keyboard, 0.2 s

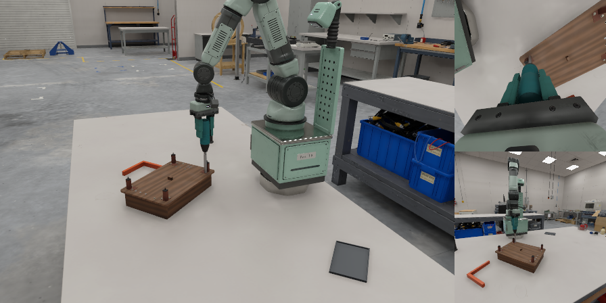R -80 432 1251, 0 100 0, -79 0 -61, 36. Camera 659, 0 37 93, 100 -1 0

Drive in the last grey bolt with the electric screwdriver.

> x36
